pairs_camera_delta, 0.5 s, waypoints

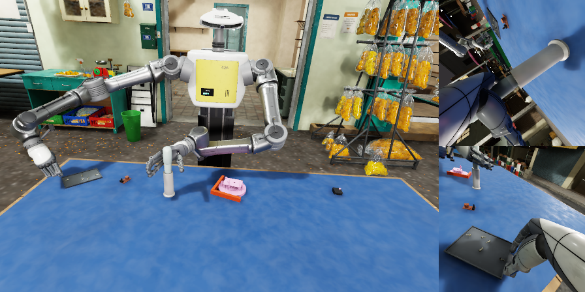R -681 120 1034, 17 77 61, 62 40 -68, 0, tips 18 40 122, 19 62 124, 7 47 80, -11 43 71. L -198 97 896, -4 57 -82, 99 -6 -9, 104, tips 9 10 133, 25 -113 135, 7 -112 136, -11 -113 131. Base. Camera 628, 5 -90 -43

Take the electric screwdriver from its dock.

R: position x=+0 y=+0 z=+0 thumb thumb_x=-1 thumb_y=+0 thumb_z=+0 index index_x=+0 index_y=+0 index_z=+0 middle middle_x=+0 middle_y=+0 middle_z=+0 ring ring_x=+0 ring_y=+0 ring_z=+0 | L: position x=+3 y=-65 z=+94 thumb thumb_x=+0 thumb_y=+0 thumb_z=+0 index index_x=+0 index_y=+0 index_z=+1 middle middle_x=+0 middle_y=+0 middle_z=+0 ring ring_x=+0 ring_y=+0 ring_z=+0 | base forward=+0 left=+0 turn_left=+0.0
